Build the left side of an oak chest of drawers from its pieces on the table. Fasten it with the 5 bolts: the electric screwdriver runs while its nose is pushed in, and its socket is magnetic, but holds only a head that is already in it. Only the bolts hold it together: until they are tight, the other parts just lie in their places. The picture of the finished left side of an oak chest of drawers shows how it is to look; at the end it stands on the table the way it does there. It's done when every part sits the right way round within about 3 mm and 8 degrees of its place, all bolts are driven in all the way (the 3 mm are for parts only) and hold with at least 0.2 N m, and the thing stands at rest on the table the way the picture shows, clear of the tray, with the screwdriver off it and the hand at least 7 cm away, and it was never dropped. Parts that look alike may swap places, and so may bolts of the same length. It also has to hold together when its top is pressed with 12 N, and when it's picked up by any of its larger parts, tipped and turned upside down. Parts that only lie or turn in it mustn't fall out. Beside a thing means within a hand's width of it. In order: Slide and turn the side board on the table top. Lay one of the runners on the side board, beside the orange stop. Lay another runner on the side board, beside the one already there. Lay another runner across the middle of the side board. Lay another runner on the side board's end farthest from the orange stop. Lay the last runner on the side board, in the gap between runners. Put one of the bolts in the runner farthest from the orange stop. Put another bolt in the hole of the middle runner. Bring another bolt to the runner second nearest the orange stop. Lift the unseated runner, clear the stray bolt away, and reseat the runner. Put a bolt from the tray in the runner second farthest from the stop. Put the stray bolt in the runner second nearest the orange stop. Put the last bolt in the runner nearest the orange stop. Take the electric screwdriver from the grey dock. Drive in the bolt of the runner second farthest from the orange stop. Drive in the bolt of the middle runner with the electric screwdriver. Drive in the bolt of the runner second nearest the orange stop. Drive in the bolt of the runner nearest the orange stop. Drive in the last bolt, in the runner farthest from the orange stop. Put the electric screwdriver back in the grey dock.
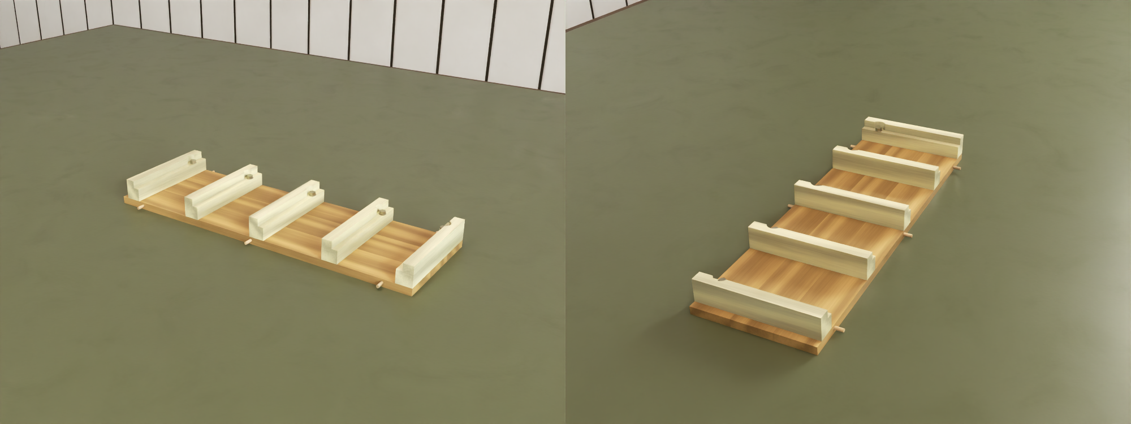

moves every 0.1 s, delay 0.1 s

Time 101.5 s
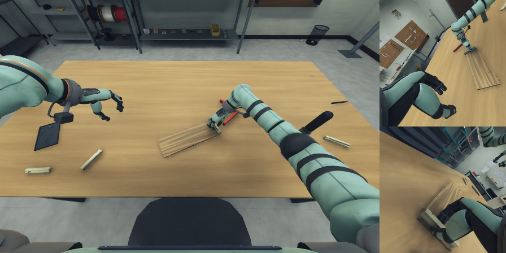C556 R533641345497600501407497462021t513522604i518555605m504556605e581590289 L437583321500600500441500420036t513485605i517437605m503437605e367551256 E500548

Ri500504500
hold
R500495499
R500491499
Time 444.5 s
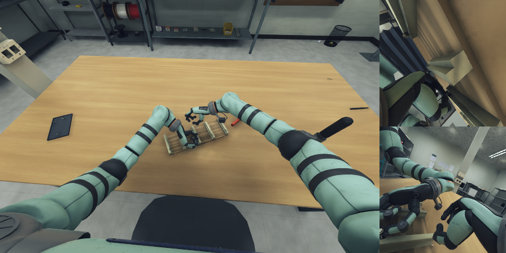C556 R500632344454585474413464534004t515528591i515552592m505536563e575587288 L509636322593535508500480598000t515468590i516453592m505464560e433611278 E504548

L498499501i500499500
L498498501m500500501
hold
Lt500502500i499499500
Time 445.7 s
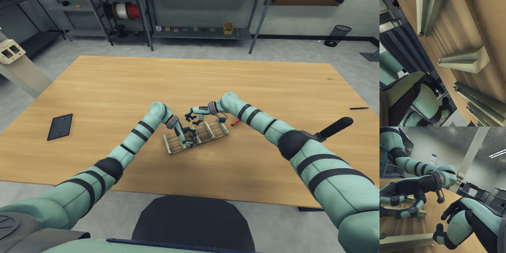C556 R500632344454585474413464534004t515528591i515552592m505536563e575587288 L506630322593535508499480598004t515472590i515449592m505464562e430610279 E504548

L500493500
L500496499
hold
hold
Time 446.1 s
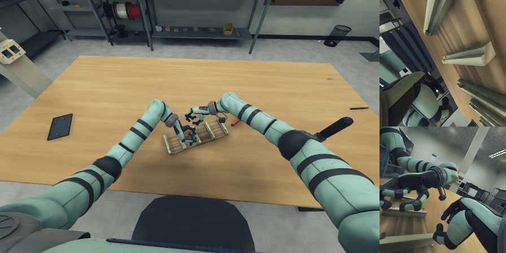C556 R500632344454585474413464534004t515528591i515552592m505536563e575587288 L506628322593535507499481598004t515472590i515449592m505464562e429609280 E504548

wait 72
E503500
E521500
E551500
E583500
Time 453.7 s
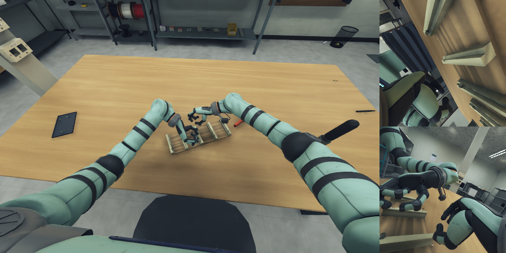C556 R505632343453585476415464538004t515528591i515552592m505536563e578587284 L511628321594535503504481598004t515472590i515449592m505464562e431609283 E507548

E606500
E613500
E602500
E573500
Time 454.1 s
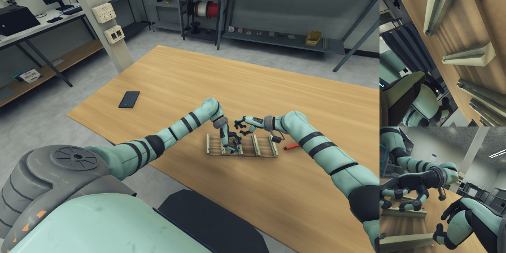C554 R553633329447585498440464571004t515528591i515552592m505536563e593587245 L549628307586535463546481587004t515472590i515449592m505464562e460609307 E532548

hold
hold
hold
hold
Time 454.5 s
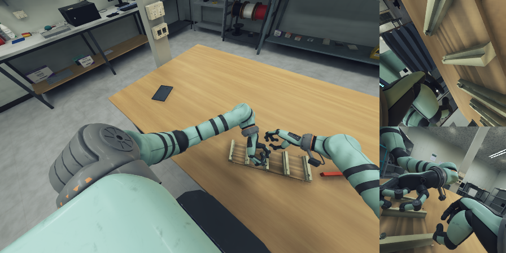C553 R571633317448585508454464581004t515528591i515552592m505536563e594587226 L562628296577535447561481577004t515472590i515449592m505464562e476609312 E543548

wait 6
L499499500500499500500
L497498501500498501500
L493498504500495502500
L489498508499492503500
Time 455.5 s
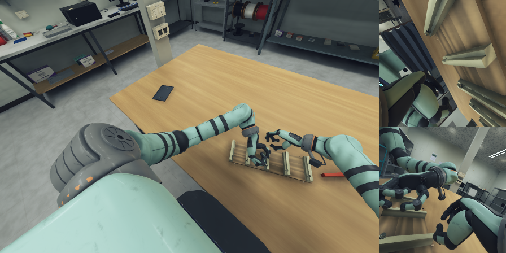C553 R571633317448585508454464581004t515528591i515552592m505536563e594587226 L562628297578536449560481578004t515472590i515449592m505464562e473610312 E543548

L486498510498489505500
L483499513497486506500
L481500514497484506500
L480498515497484507500
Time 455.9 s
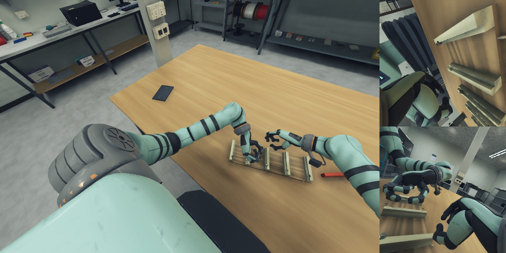C553 R571633317448585508454464581004t515528591i515552592m505536563e594587226 L556628302583540461548487587004t515472590i515449592m505464562e466612312 E543548

L480497515497485507500
L480498515497485507500
L480499514497484507500
L481498514497484506500
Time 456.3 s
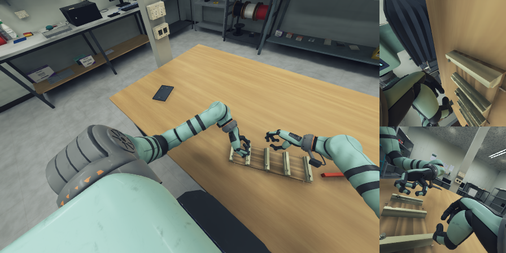C553 R571633317448585508454464581004t515528591i515552592m505536563e594587226 L548628310585548480526495597004t515472590i515449592m505464562e453614311 E543548

L482498514497484506500
L482498515497484507500
L482498515497485507500e482501494
L482499515497485507500
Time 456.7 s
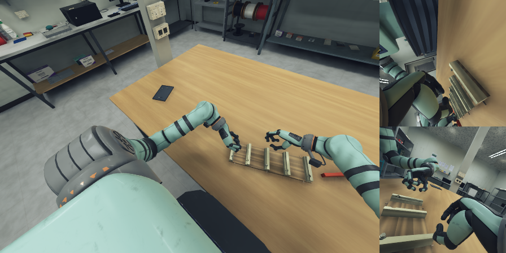C553 R571633317448585508454464581004t515528591i515552592m505536563e595587226 L540628317582557499501501600004t515472590i515449592m505464562e442614309 E543548

L482499515497484507500
L482498515497484507500
L481498515497484507500
L482498515497484506500
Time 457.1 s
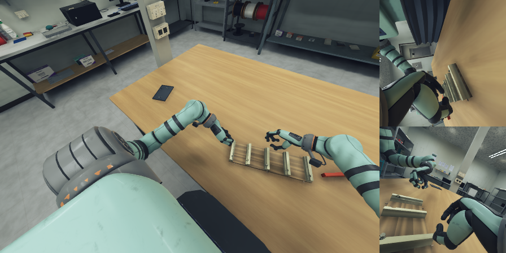C553 R571633317448585508454464581004t515528591i515552592m505536563e595587226 L530628326572567517473505596004t515472590i515449592m505464562e432613306 E543548

L482498514497484507500
L482498514498484507500
L483498514498484507500e490497496
L483498515497484507500
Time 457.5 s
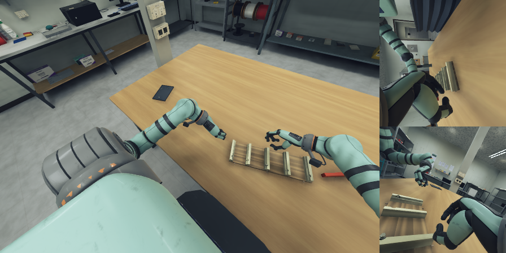C553 R571633317448585508454464581004t515528591i515552592m505536563e595587226 L523629333561574529452505588004t515472590i515449592m505464562e427611305 E543548

L483499515497484507500
L484499516497485507500
L484498517498485507500
L483498517498484507500
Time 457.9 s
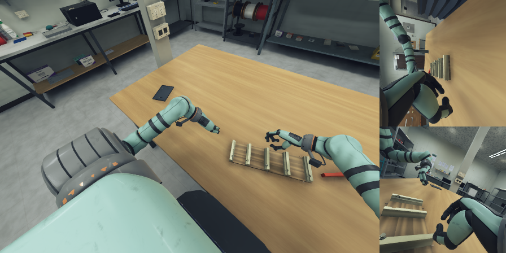C553 R571633317448585508454464581004t515528591i515552592m505536563e595587226 L515629341544581538432502573004t515472590i515449592m505464562e422609306 E543548

L483499516497484507500e495497502
L483499515497484507500
L483498515498484507500
L483497516498484507500
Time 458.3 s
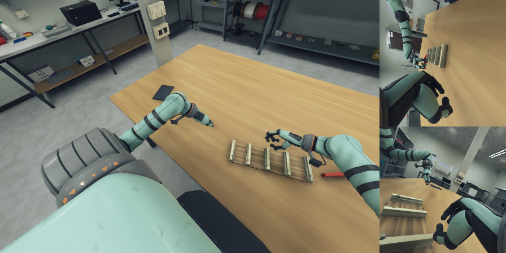C553 R571633317448585508454464581004t515528591i515552592m505536563e595587226 L506629350522587543415496552004t515472590i515449592m505464562e418606307 E543548

L483498516497484506500
L482499516496484504500e498497503
L481499517496484501500
L481498517496484499500
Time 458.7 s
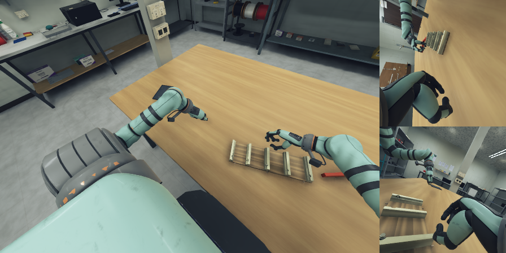C553 R571633317448585508454464581004t515528591i515552592m505536563e595587226 L499629357506590542406491533004t515472590i515449592m505464562e417604308 E543548

L482498516495484497500
L482498516495484495500
L481498516495484495500e499502494
L480499516495484495500
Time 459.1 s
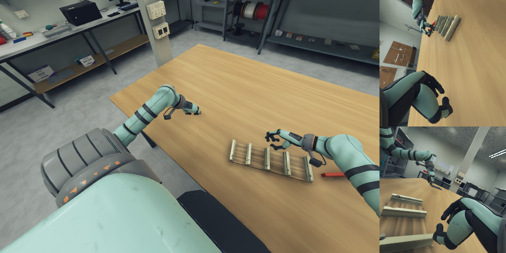C553 R571633317448585508454464581004t515528591i515552592m505536563e595587226 L490629365501594535400497509004t515472590i515449592m505464562e414603307 E543548

L481499517495484495500
L483499517495484495500
L483499517496484495500
L481498517496485495500
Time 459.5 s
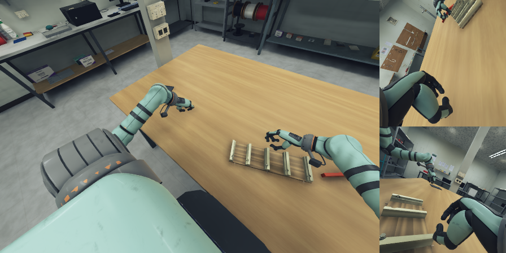C553 R571633317448585508454464581004t515528591i515552592m505536563e595587226 L482630373500596527401505484004t515472590i515449592m505464562e414604305 E543548

L480498517495485495500e502502500
L481499516495484495500
L481499515495484495500
L481498516495484495500
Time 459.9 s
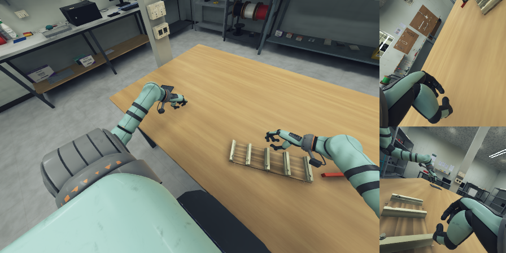C553 R571633317448585508454464581004t515528591i515552592m505536563e595587226 L474630381503598519409510460004t515472590i515449592m505464562e413604305 E543548

L481498517495484495500
L482499517495484495500
L482498517496484495500e505501505
L481498516496484496500
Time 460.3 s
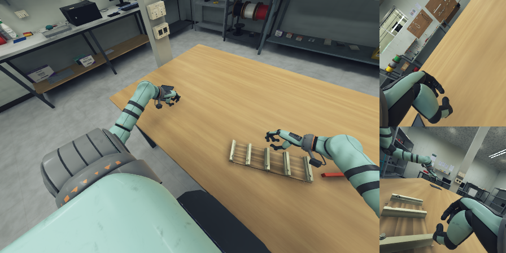C553 R571633317448585508454464581004t515528591i515552592m505536563e595587226 L465630390508599511425513436004t515472590i515449592m505464562e414603306 E543548

L480499516495484496500
L481498517495484495500
L481498517495484495500
L480498516495484495500
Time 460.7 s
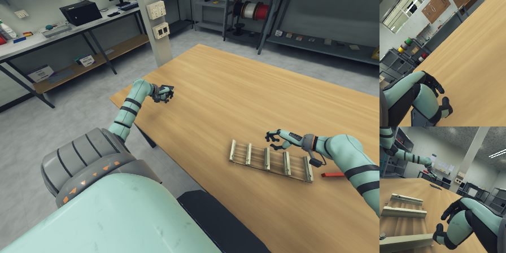C553 R571633316448585508454464581004t515528591i515552592m505536563e595587226 L457630397513599505441512420004t515472590i515449592m505464562e415602309 E543548

L480497516495484495500
L481497516495484495500e507497510
L481498516495483496500
L481498516496484496500
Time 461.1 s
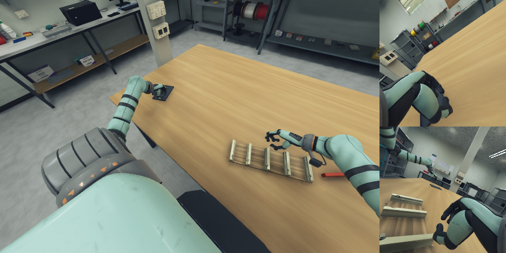C553 R571633316448585508454464581004t515528591i515552592m505536563e595587226 L449630405520598501463508407004t515472590i515449592m505464562e416600313 E543548

L481498515496484495500
L480498514495484495500
L481499514495484496500
L482501513496485496500
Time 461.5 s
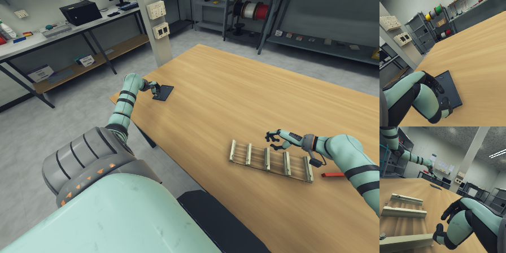C553 R571633316448585508454464581004t515528591i515552592m505536563e595587226 L440630412528596498488502401004t515472590i515449592m505464562e418597317 E543548

L485504511497488497500
L489507508497491498500
L493508505498494499500
L497507501
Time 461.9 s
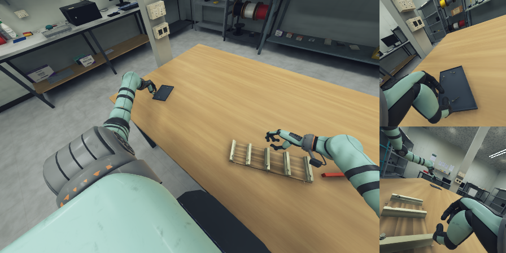C553 R571633316448585508454464581004t515528591i515552592m505536563e595587225 L434633418534594498507495400004t515472590i515449592m505464562e421594322 E543548

L500505499
hold
hold
hold
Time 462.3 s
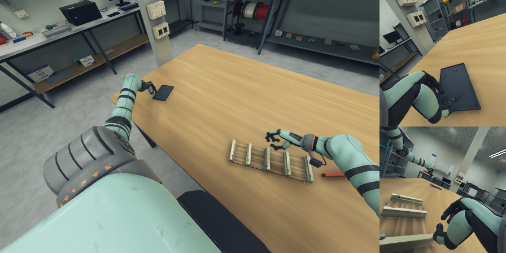C553 R571633316448585508454464581004t515528591i515552592m505536563e595587225 L433636419534594498509495401004t515472590i515449592m505464562e422594323 E543548

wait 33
L500499499
L502501499
L505503500500501500500
L508507502501502500500
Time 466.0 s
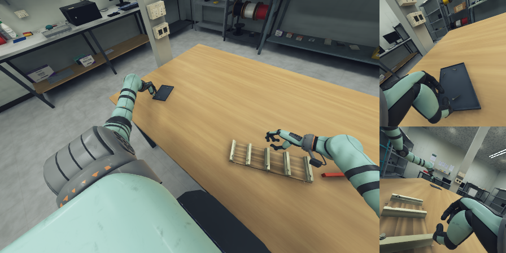C553 R571633316448585508454464581004t515528591i515552592m505536563e595587225 L433637419534594498509495401004t515472590i515449592m505464562e422594323 E543548

L509510502501502499500
L508510500500502500500
L505509500
L502507499
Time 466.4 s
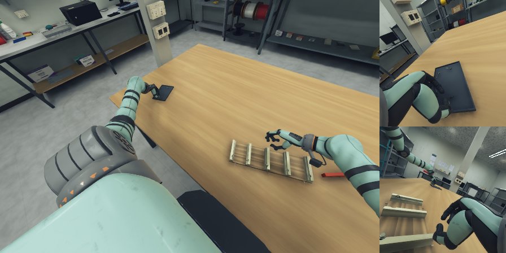C553 R571633316448585508454464581004t515528591i515552592m505536563e595587225 L437642420534594497506495400004t515472590i515449592m505464562e425594324 E543548

L500504498
L500502498
hold
hold
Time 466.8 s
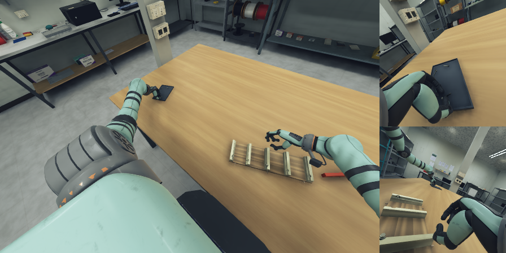C553 R571633316448585508454464581004t515528591i515552592m505536563e595587225 L437645420534594497505495400004t515472590i515449591m505464562e427595325 E543548

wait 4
L500499499
Li500500501
L500499498
Li499499501
L500500498
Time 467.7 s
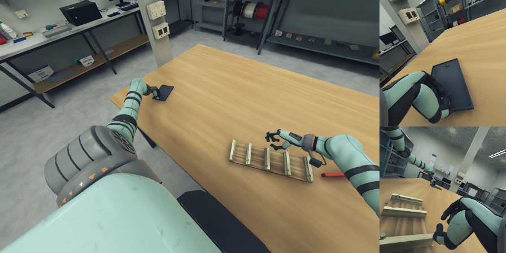C553 R571633316448585508454464581004t515528591i515552592m505536563e595587226 L437645420534594498505496400003t515472590i515449591m505464562e427595325 E543548

Lt500499500i500501501
Lt500495500i501504500
hold
Li500505500
Lt500497500i500504500
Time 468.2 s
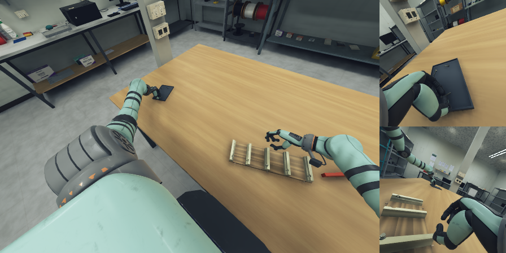C553 R571633316448585508454464581004t515528591i515552592m505536563e595587226 L437645420534594498505496400000t515468590i516453591m505464562e427595325 E543548

Lt500497500i500504500
hold
Lt500501500i500501500
Lt500499499i500502499m500500499
